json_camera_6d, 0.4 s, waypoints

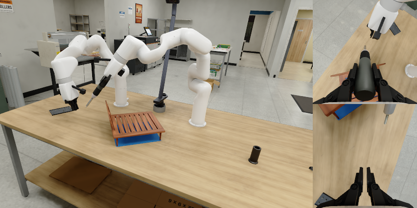R -496 13 1152, 20 92 33, -22 37 -90, 8. L -282 -123 1030, -62 70 36, -11 -53 84, 32. Camera 646, 5 -92 -38
{"right": {"position": [-0.496, 0.013, 1.152], "rotation": [0.955, -0.106, -0.275, -0.220, 0.367, -0.904], "gripper": 0.008}, "left": {"position": [-0.282, -0.123, 1.030], "rotation": [-0.773, -0.488, -0.405, -0.108, -0.528, 0.842], "gripper": 0.032}}

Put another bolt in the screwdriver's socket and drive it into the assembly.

{"right": {"position": [-0.585, -0.002, 1.284], "rotation": [0.876, 0.261, -0.405, -0.474, 0.318, -0.821], "gripper": 0.009}, "left": {"position": [-0.171, -0.146, 0.967], "rotation": [-0.859, -0.143, -0.492, -0.389, -0.444, 0.808], "gripper": 0.000}}
